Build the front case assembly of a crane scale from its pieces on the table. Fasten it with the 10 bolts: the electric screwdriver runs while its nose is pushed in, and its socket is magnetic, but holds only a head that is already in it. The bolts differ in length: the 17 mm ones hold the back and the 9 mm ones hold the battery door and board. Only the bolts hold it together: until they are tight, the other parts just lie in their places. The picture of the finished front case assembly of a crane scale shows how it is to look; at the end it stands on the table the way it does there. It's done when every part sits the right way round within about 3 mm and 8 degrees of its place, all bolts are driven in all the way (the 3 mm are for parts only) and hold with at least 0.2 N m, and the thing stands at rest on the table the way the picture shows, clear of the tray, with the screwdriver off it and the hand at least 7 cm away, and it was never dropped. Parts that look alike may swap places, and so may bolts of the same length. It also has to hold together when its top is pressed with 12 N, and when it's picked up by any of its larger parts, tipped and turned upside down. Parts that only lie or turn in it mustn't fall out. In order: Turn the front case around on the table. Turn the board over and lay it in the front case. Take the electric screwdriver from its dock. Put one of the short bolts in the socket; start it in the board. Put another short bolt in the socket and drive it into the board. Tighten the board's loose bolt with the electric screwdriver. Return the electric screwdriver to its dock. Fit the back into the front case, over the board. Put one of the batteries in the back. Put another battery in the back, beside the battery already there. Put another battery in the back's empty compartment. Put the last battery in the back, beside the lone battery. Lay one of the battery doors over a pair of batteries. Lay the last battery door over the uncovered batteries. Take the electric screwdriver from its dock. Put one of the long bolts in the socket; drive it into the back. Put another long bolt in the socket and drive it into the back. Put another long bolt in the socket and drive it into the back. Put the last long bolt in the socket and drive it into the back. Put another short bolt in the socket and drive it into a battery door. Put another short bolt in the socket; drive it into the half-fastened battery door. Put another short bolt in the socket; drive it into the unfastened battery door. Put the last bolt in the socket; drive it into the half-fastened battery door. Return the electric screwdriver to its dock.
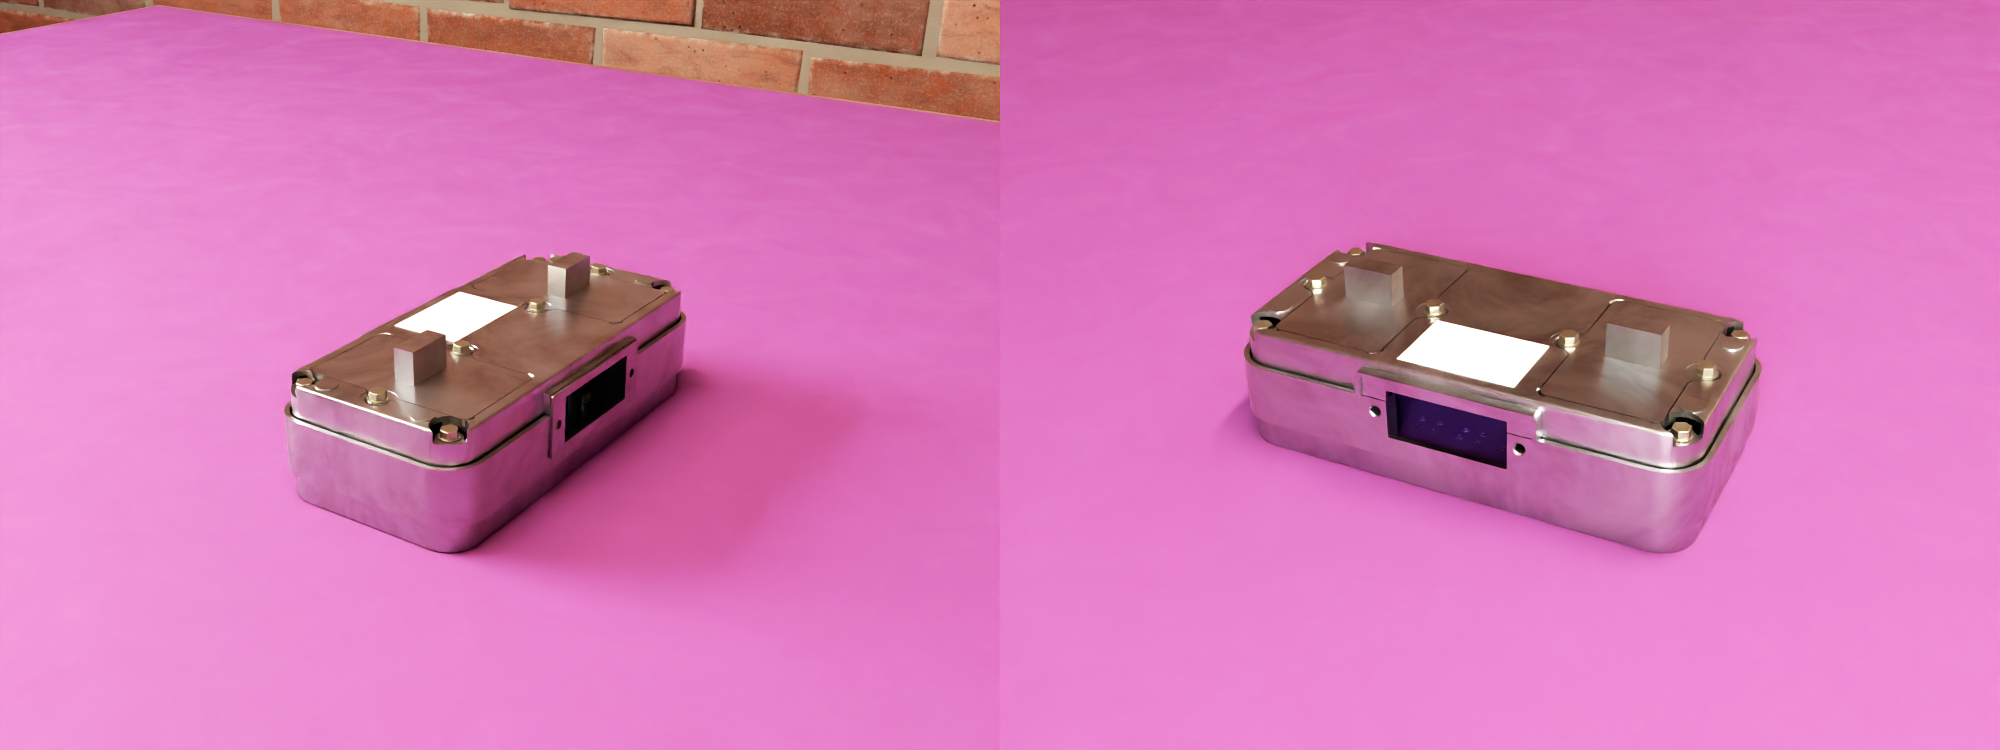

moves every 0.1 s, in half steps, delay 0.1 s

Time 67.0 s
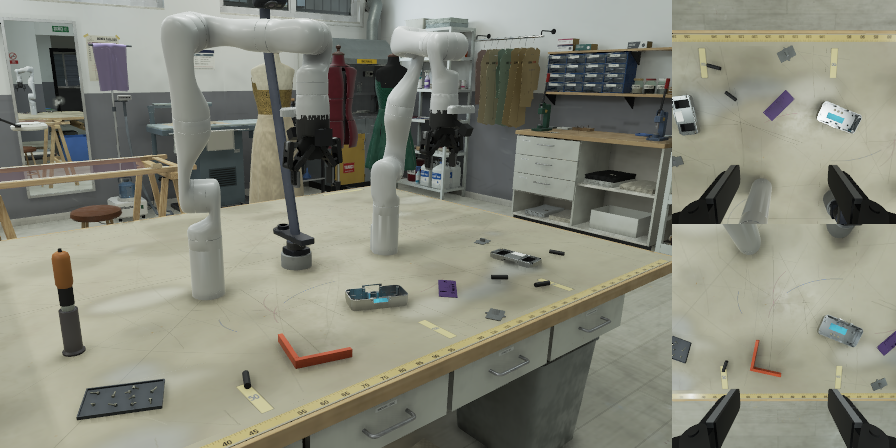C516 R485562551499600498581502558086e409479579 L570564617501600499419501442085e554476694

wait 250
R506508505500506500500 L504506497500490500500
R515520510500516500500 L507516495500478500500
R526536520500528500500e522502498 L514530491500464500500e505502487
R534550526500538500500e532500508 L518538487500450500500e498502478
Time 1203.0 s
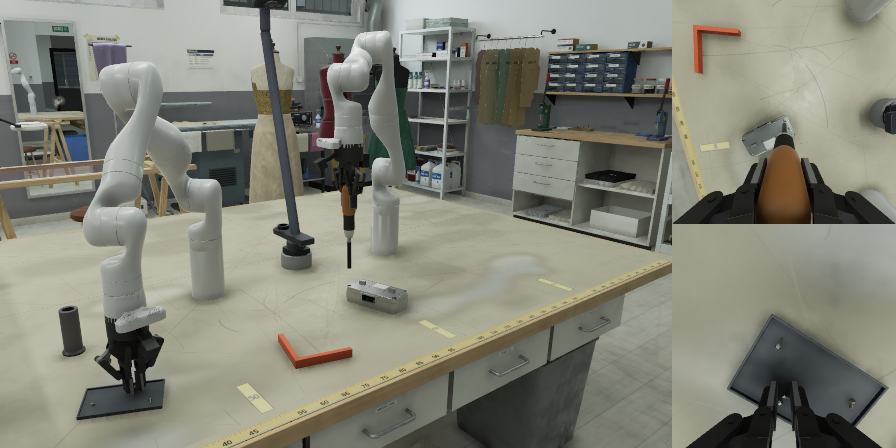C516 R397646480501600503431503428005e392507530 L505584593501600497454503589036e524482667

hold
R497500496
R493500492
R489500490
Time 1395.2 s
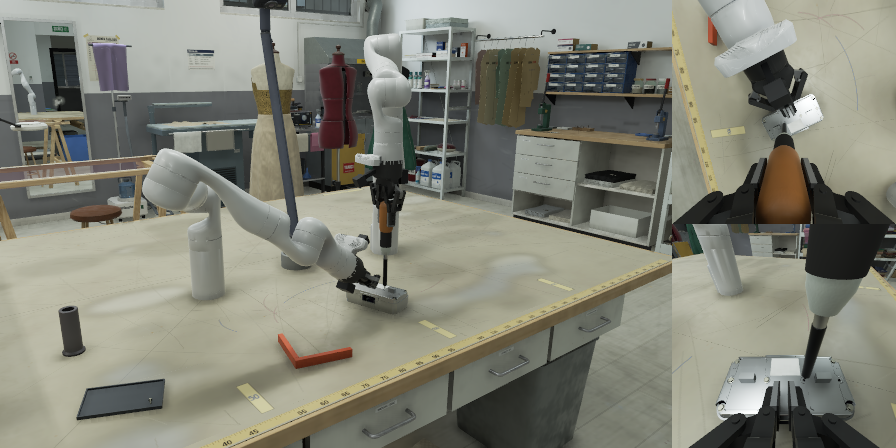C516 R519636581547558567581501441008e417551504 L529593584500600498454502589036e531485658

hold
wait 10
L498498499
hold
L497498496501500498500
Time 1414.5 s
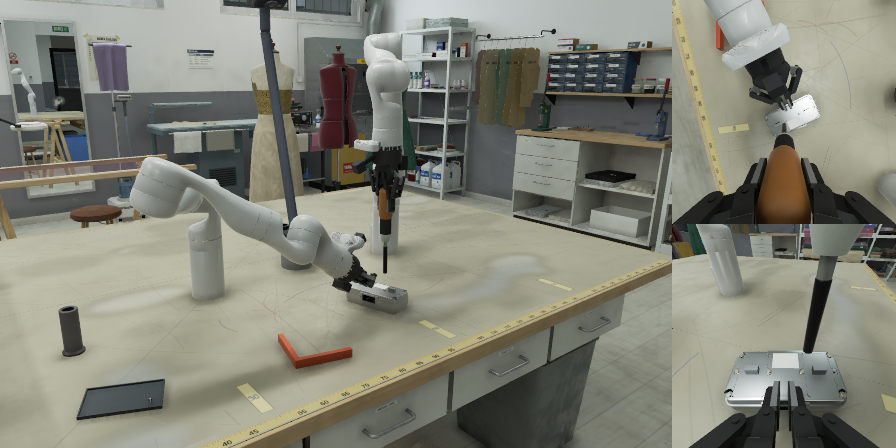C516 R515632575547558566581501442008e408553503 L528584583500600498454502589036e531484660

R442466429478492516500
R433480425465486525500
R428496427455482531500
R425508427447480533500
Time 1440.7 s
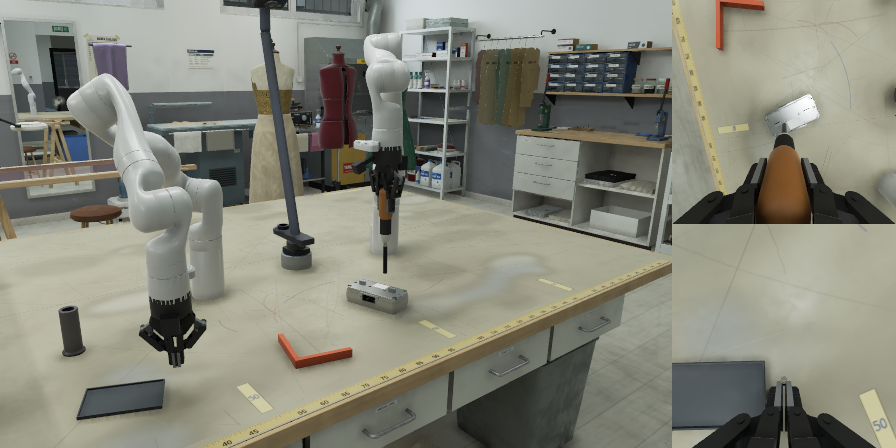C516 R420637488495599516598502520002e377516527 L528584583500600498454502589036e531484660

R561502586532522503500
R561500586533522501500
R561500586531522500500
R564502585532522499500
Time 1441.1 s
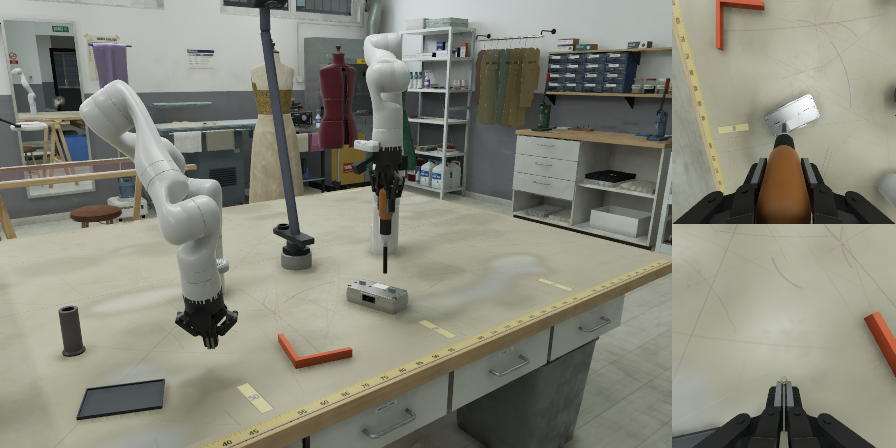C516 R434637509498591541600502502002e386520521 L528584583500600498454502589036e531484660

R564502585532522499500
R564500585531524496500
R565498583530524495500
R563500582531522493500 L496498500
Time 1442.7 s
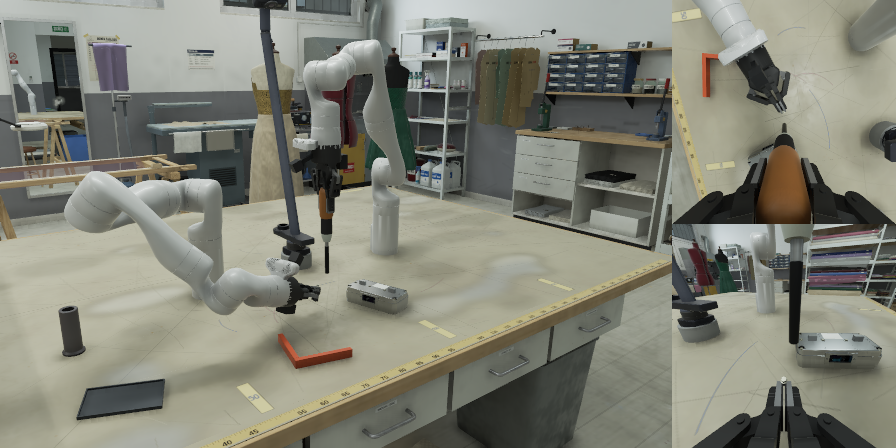C516 R484638576553530579583501444002e379566504 L488583580499600498454502589036e515489654

R511500510 L496512500
hold
hold
hold
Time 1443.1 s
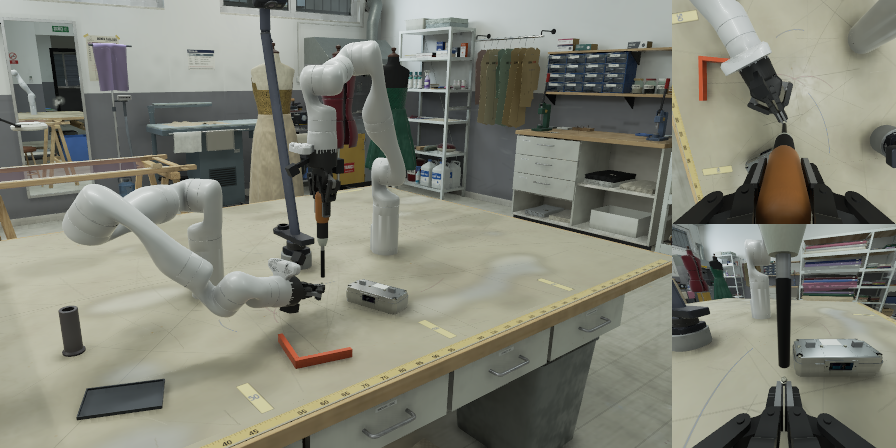C516 R485638577556528578581501442002e377568504 L488585580499600498454502589036e515490654

hold
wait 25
L498498499500502500500
L498498499500514500500
L496500498500528500500
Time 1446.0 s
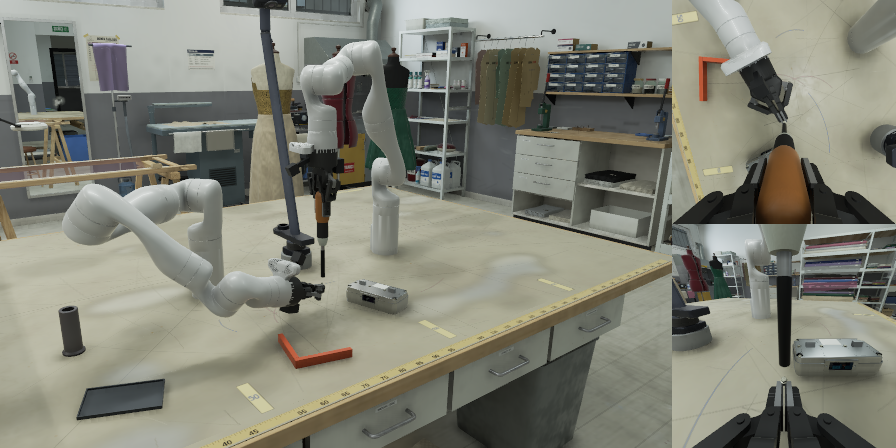C516 R485638577556528578581501442002e377568504 L487585580499600498458502591036e515490653

L498502499500534500500
L500500500500534500500
L500500500500534500500
L501500498500534500500
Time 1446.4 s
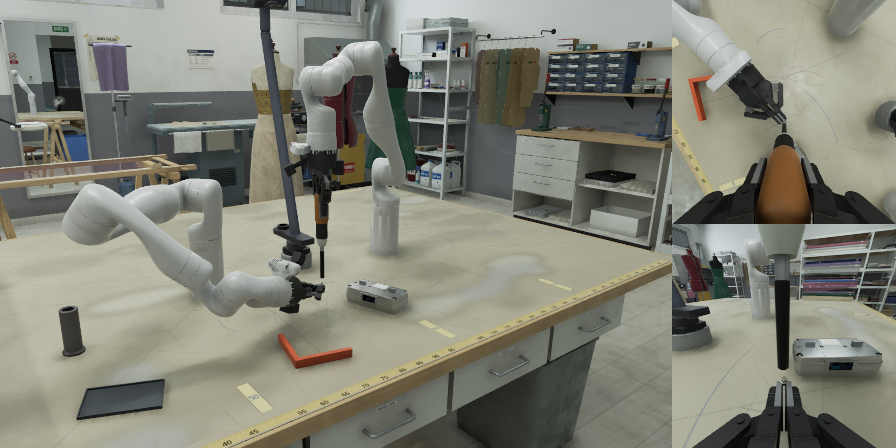C516 R485638577556528578581501442002e377568504 L487586580499600498482502598036e517490652

L500500500500536500500
L500500500500534500500
L500500500499534502500
L500500500500534500500
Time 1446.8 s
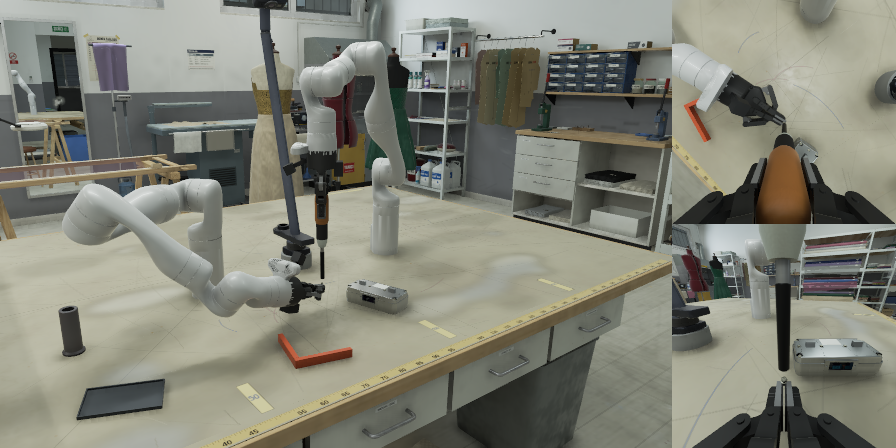C516 R485638577556528578581501442002e377568504 L487586580498600499508502600036e518490651

L500500500500534500500
L500500500500534500500
L502500501500534500500
L499500502500534500500
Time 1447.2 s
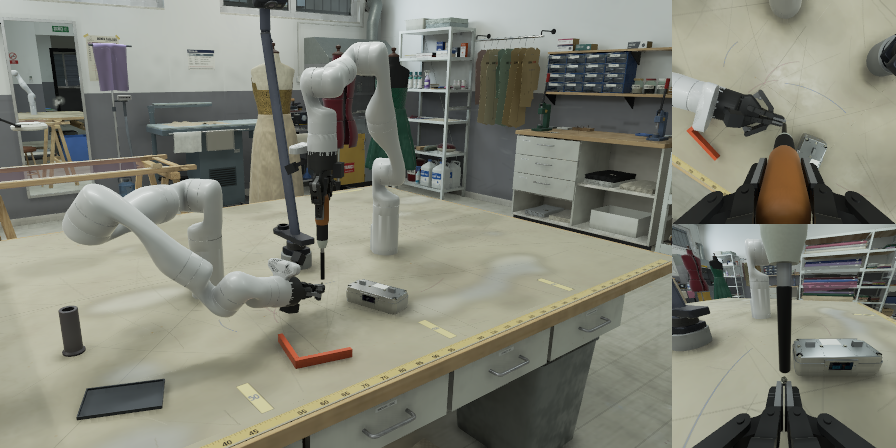C516 R485638577556528578581501442002e377568504 L487587580498600499534501594036e520490650

L498500499500534500500
L501500498500532500500
L500500500499520502500
L499498502
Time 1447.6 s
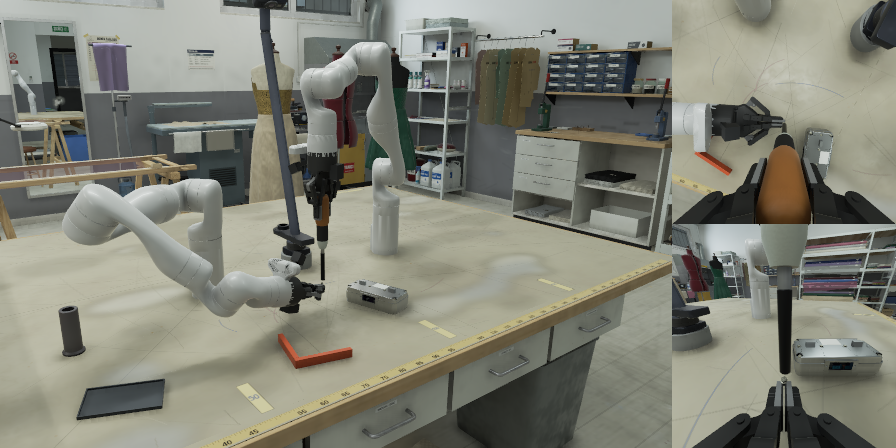C516 R485638577556528578581501442002e377568504 L487587580497600500553502585036e521490650

L500496500
hold
hold
hold
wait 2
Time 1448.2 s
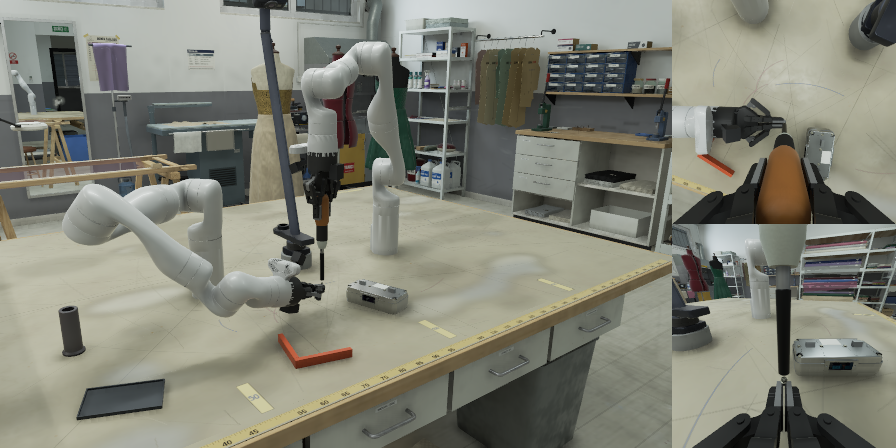C516 R485638577556528578581501442002e377568504 L487587580497600499553502585036e522490650

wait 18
L499500502
L499504502499500497500
L498506504
L499506502
L500504500
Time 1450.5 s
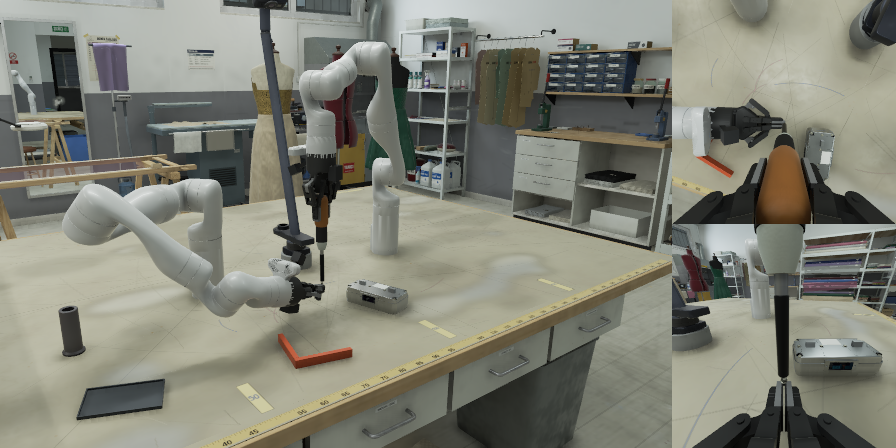C516 R485638577556528578581501442002e377568504 L486588581498600499553502585036e521490650

L501502498
L500502500
hold
hold
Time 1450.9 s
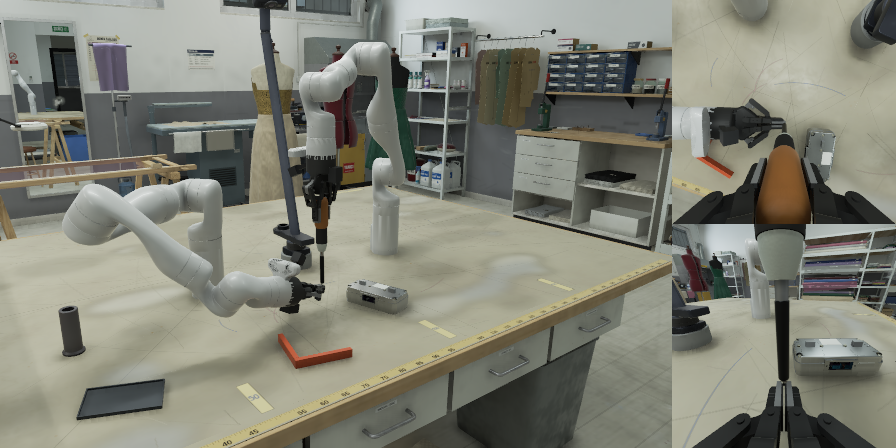C516 R485638577556528578581501442002e378568504 L486589580498600499553502585036e521490650

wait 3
R500498500
hold
hold
R500498500501500498500
hold
hold
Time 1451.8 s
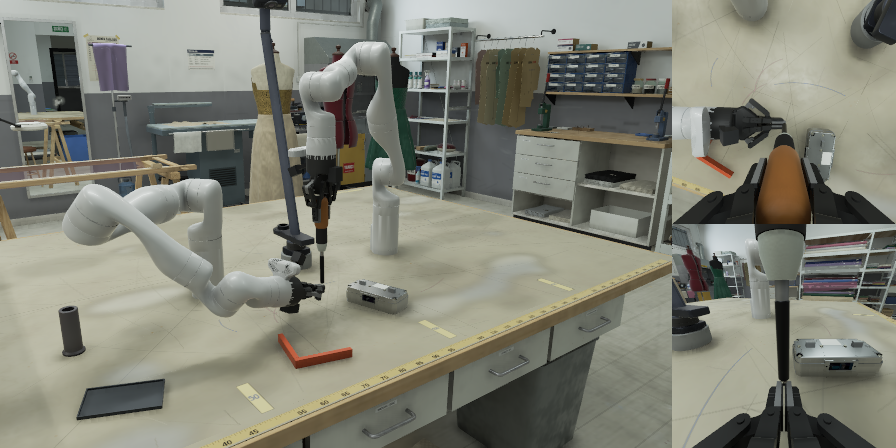C516 R485638577556528578581501442002e377569504 L486589580498600499553502585036e521490650

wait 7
L500498500
hold
hold
L500498500
hold
hold
L500500500
L500502500500494500500
L500502500500480500500
L500500500501468498500
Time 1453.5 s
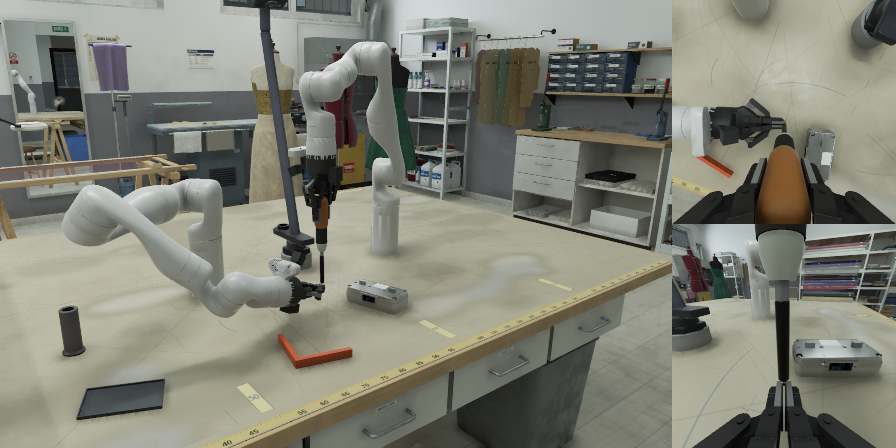C516 R485638577556528578581501442002e377569504 L486589580498600498550502587036e521490651

L500498500503464499500
L500500500501464498500
L502500501501464498500
R498500499 L502498501501464498500
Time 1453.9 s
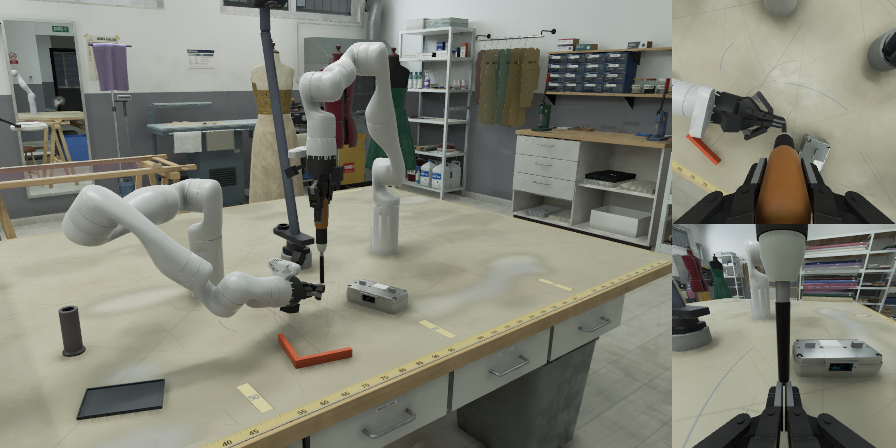C516 R485638577556528578581501442002e377569504 L486589580498600498525502597036e518490651

L503500499503464499500
L500500500501464498500
L499500502501464498500
L502498501501464498500
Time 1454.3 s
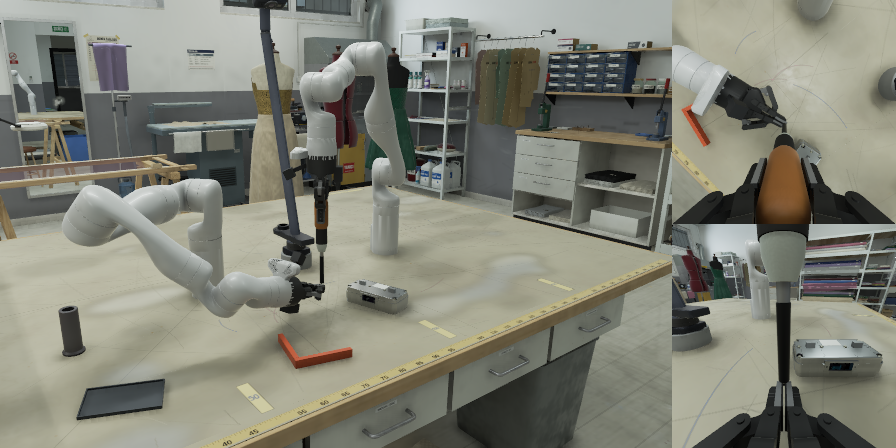C516 R485638577556528578581501442002e377569504 L486589580499600498498502600036e517490652

L503498499503464499500
L500498500503464499500
L500500500501464498500
L500500500501464498500
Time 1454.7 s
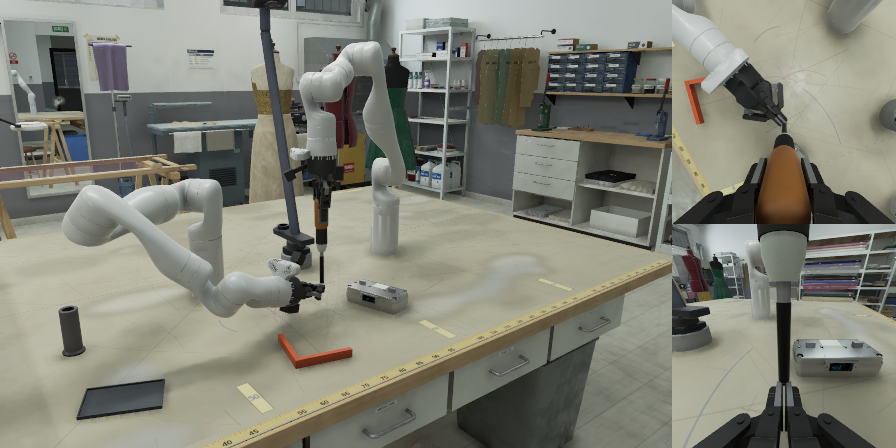C516 R485638577556528578581501442002e377569504 L487589580499600498471502596036e515490652

L500498500501464498500
L502498501503464499500
L502498501503478499500
L502500501501502498500
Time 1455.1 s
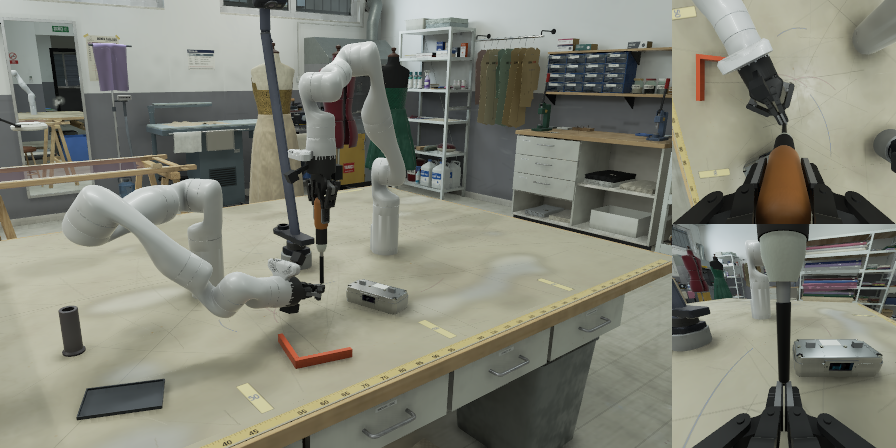C516 R485638577556528578581501442002e377569504 L487589580499600498447501585036e513491652

L499502502501514498500
hold
L500502500
hold
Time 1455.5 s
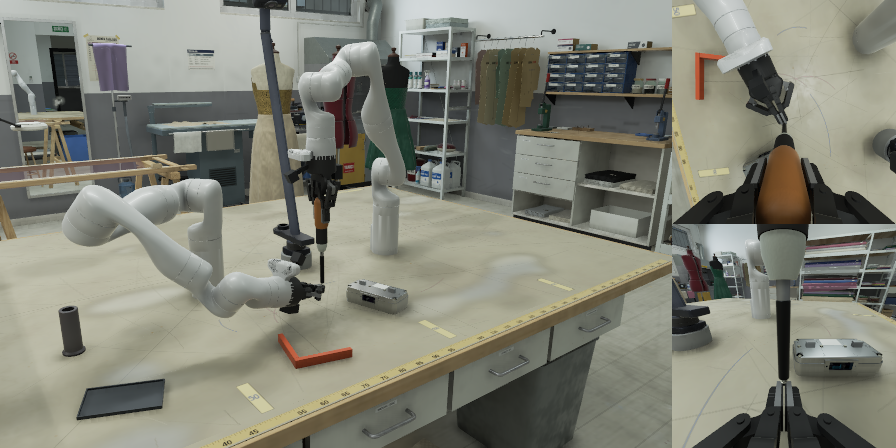C516 R485638577556528578581501442002e377569504 L487589580500600498452501588036e514491652

hold
hold
hold
Le492502503
hold
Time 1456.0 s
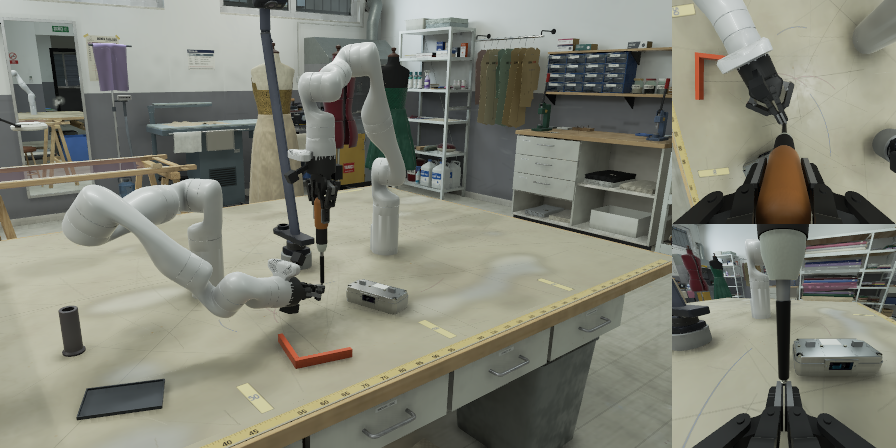C516 R485638577556528578581501442002e377569504 L487589580500600498452501588036e513491653

hold
hold
hold
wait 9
L500500500
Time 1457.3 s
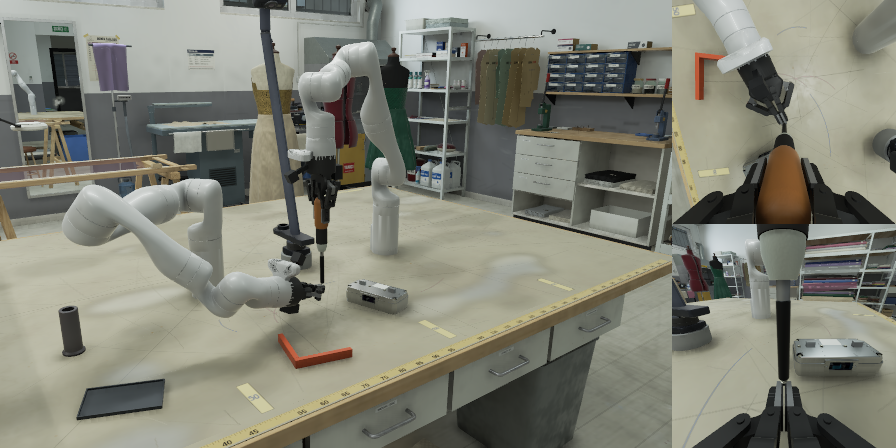C516 R485638577556528578581501442002e377569504 L487589580500600498452501588036e513491653

L500498500
hold
L502496501500500500500
hold
L500498500
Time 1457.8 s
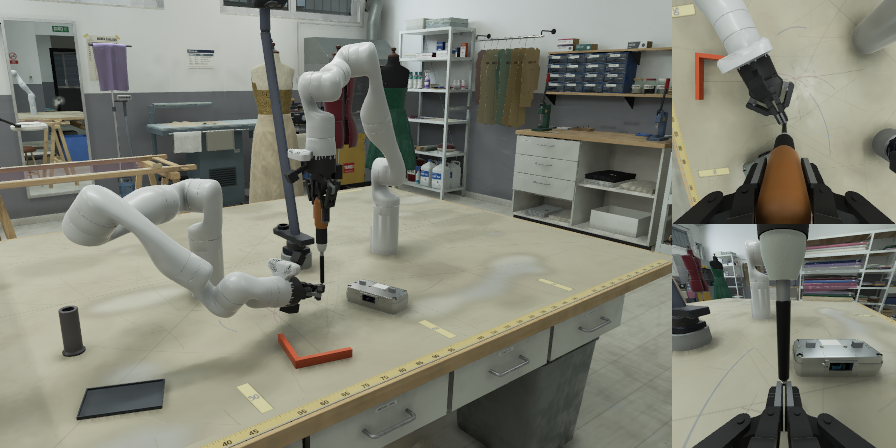C516 R485638577556528578581501442002e377569504 L487589580500600498452501588036e513491653

L500500500
L500502500
L500502500500512500500
L500500500500528500500
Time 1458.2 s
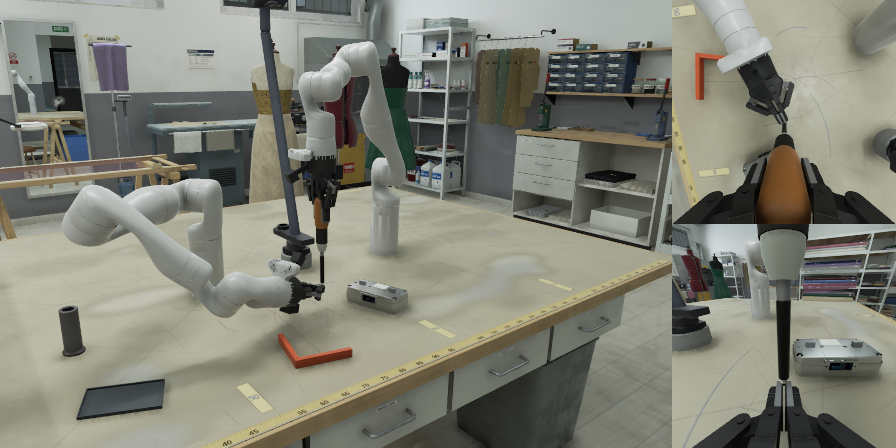C516 R485638577556528578581501442002e377569504 L487589580499600498455502589036e513491653

L500500500501534498500
L499500502501536498500
L500500500501536498500
L502500501500536500500
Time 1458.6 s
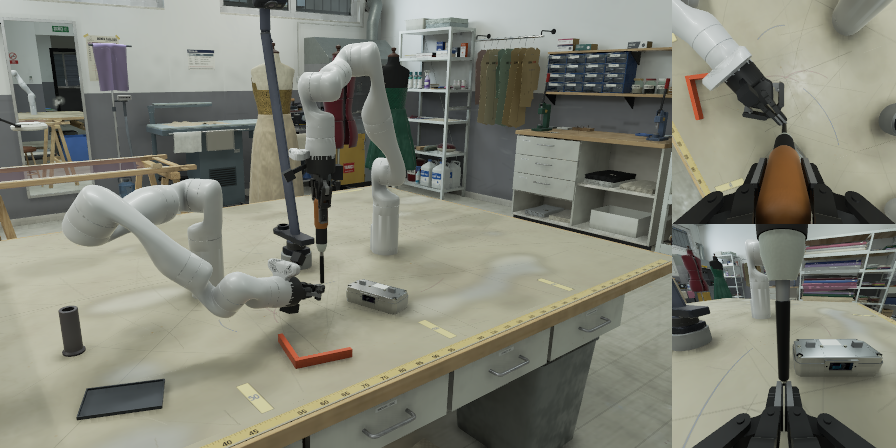C516 R485638577556528578581501442002e377569504 L486589580499600498480502598036e514491652

L502500501500536500500
L501500503501536498500
L500500500501536498500
L502500501501536498500
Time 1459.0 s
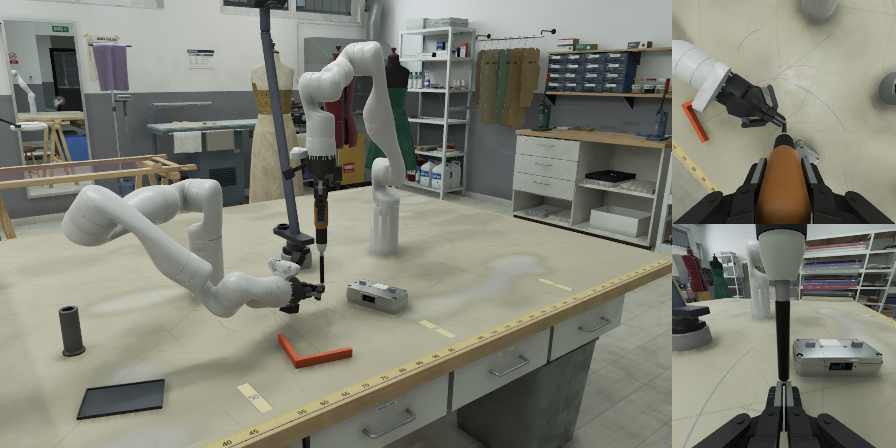C516 R485638577556528578581501442002e377569504 L486589580499600498508502600036e517490652

L502500501500536500500
L499500502500536500500
L500500500501536498500
L500500500501536498500
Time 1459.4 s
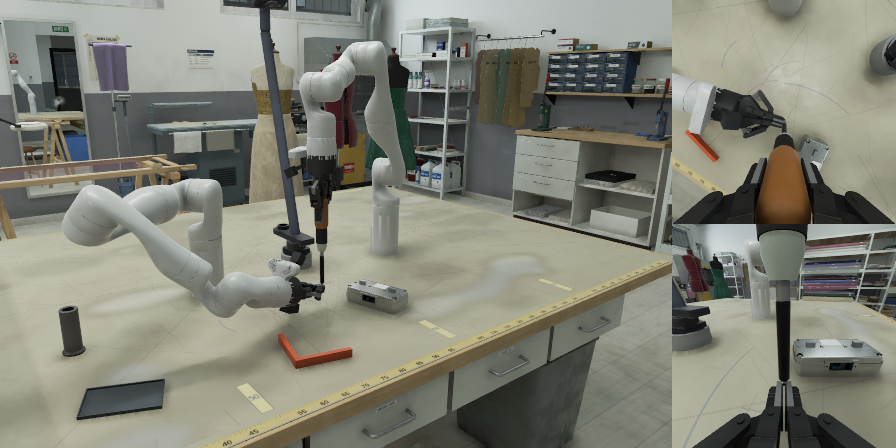C516 R485638577556528578581501442002e377569504 L486589580498600498535502594036e519490651

L502500501501536498500
L502500501500536500500
L502500501500532500500
L500500500501510498500
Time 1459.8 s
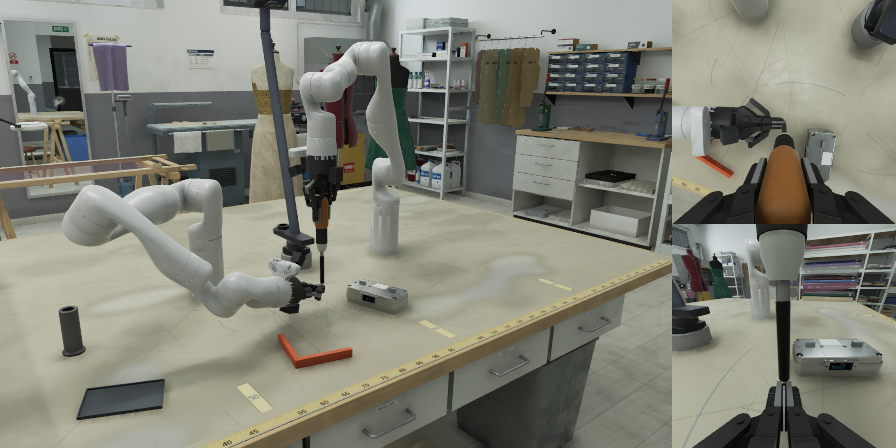C516 R485638577556528578581501442002e377569504 L486589580498600499558503582036e521490651

L500500500501490498500
L500500500501488498500
L502502501
hold
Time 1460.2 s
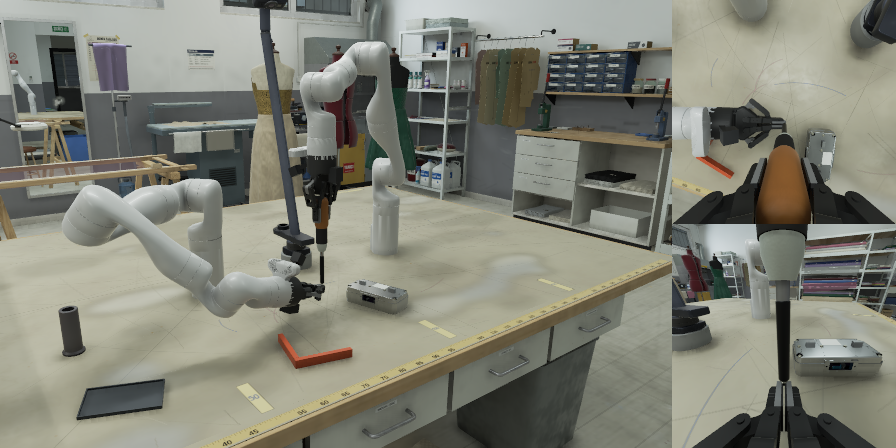C516 R485638577556528578581501442002e377569504 L486589580498600499554502584036e520490651

hold
hold
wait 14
L498500499
L498500499501498498500
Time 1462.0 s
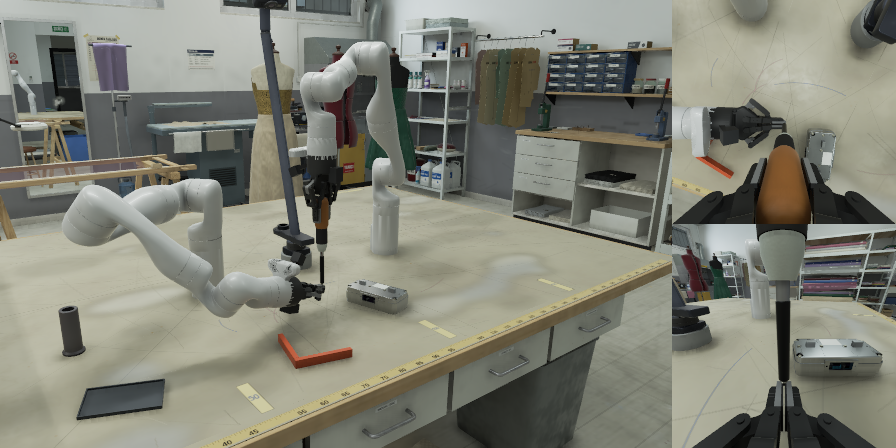C516 R485638577556528578581501442002e377569504 L486589580498600499554502584036e520490651

L498500499501486498500
L498500499500472500500
L498500499500464500500
L500500500501464498500
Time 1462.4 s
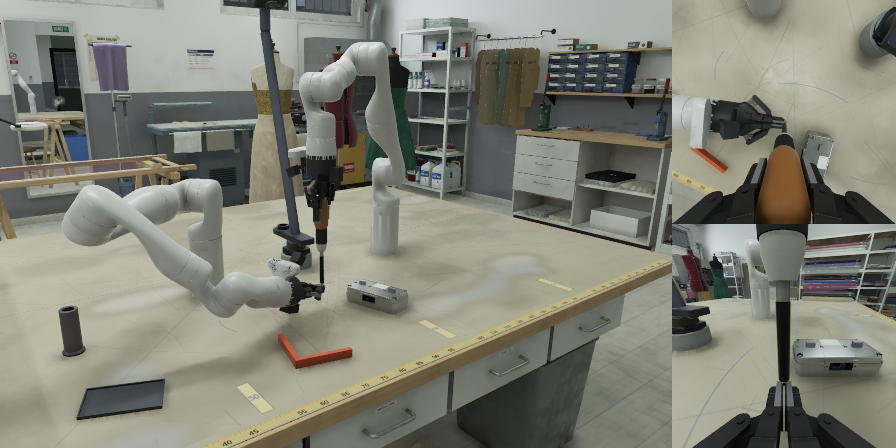C516 R485638577556528578581501442002e377569504 L486589580498600499538502593036e519490651

L501500498501464498500
L500500500500464500500
L500500500500464500500
L500500500501464498500
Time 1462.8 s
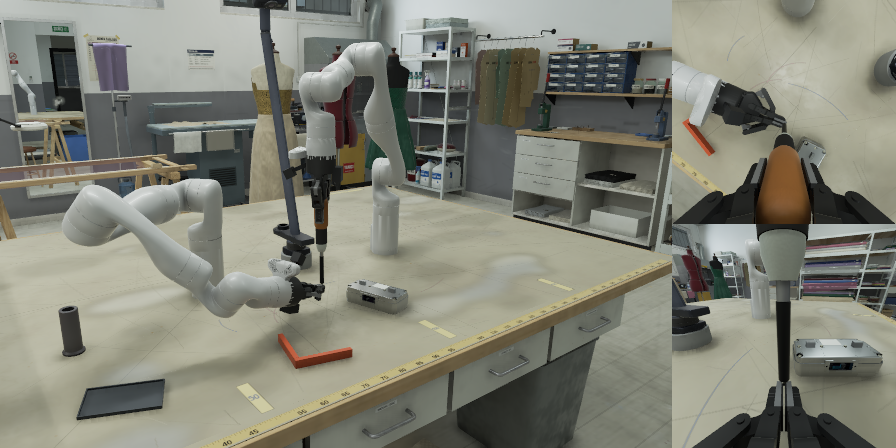C516 R485638577556528578581501442002e377569504 L486589580498600498511502599036e517490651

L498500499501464498500
L500500500501464498500
L500500500500464500500
L503500499500464500500
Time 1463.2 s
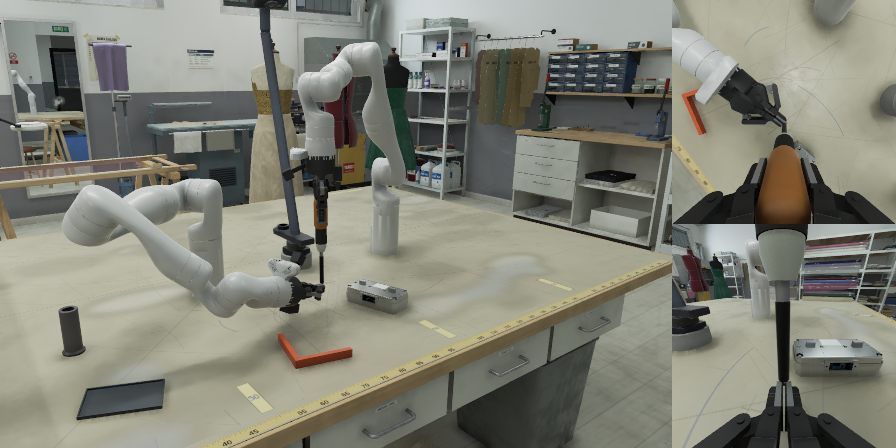C516 R485638577556528578581501442002e377569504 L486589580499600498484502599036e515491652

L500498500501464498500
L500500500501464498500
L501500498500464500500
L503500499500464500500
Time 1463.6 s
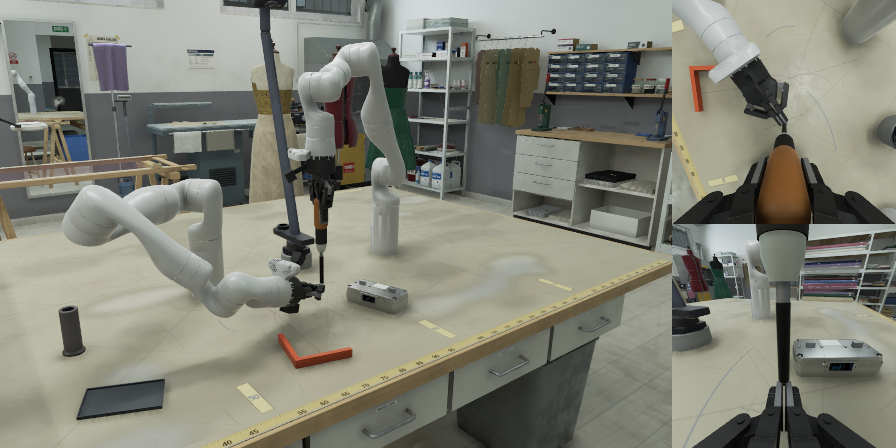C516 R485638577556528578581501442002e377569504 L487589579499600498458501591036e513491652

L500498500501470498500
L500498500501492498500
L500500500501510498500
L502500501500512500500
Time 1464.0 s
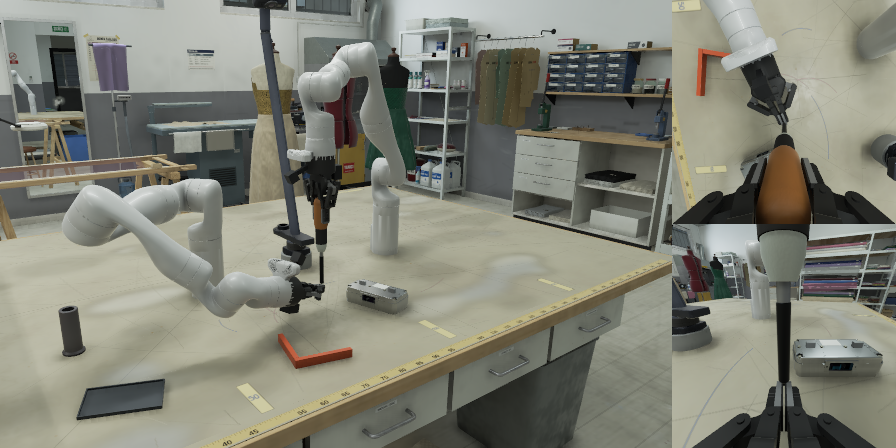C516 R485638577556528578581501442002e377569504 L487589579500600498450501587036e512491652

hold
L502500501
L500500500
hold
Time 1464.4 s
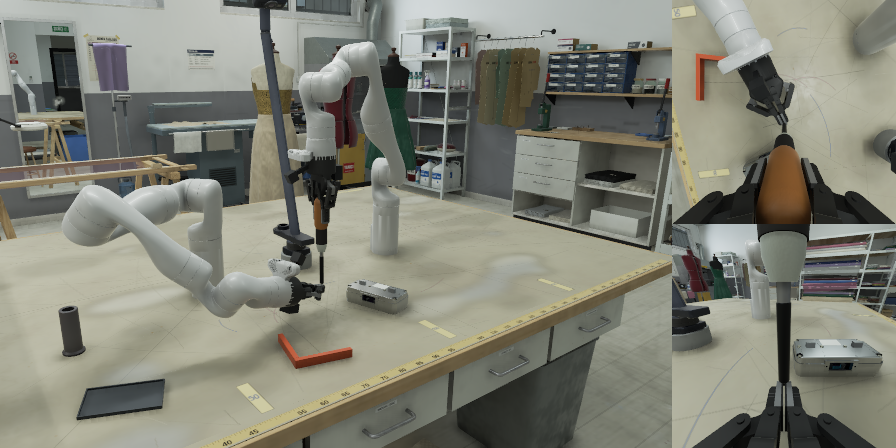C516 R485638577556528578581501442002e377569504 L487589579499600498452502588036e513491653

hold
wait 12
L500498500501502498500
L498498499501514498500
L500500500500528500500
